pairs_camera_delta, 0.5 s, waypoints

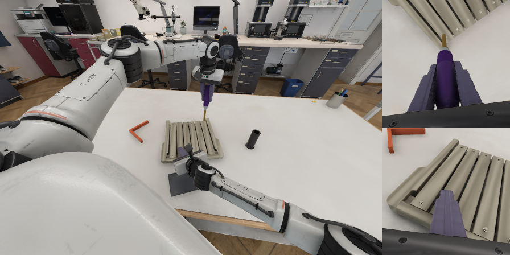R -53 112 632, -36 -16 92, 91 -28 31, 0. L 85 -155 684, 8 53 84, -92 -28 27, 30. Base. Head 38 42. Camera 1309, 0 -74 -67

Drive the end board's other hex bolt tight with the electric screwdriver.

R: position x=+4 y=+13 z=+10 rotation rx=-2.1 ry=+1.0 rz=-0.3 grip=+1 | L: position x=+11 y=+63 z=-73 rotation rx=-0.3 ry=+0.0 rz=+0.1 grip=-10 | base forward=+0 left=+0 turn_left=+0.0 | head pan=+0.2 tilt=+0.0
